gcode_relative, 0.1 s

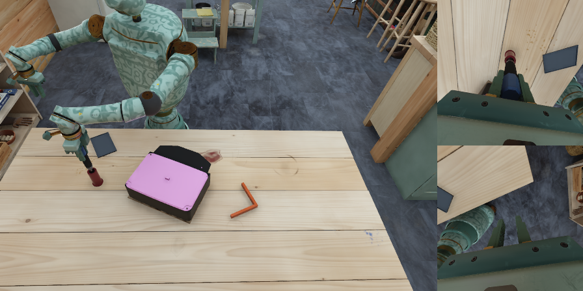R 419 -400 202, 0 -1 -100, 34 -94 1, 24. L 589 71 207, 1 -2 -100, -87 -50 0, 28. Base. Camera 948 844 1083, -59 -28 -76, -47 88 4

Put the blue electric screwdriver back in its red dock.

T2 G91 G1 X0.0 Y0.0 Z-7.4 A0.0 B0.0 C0.0 S0.4
